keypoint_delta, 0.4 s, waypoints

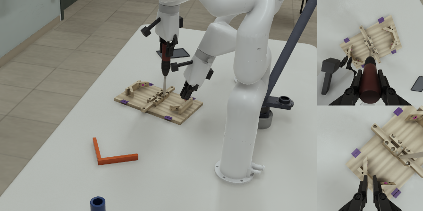R 138 803 1456, -36 93 -8, -22 0 98, 11. L 56 657 1530, 0 100 1, -50 -1 87, 34. Camera 896, 2 51 86, 100 -4 0

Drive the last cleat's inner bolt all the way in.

R500500500 L500499500517500471483500529
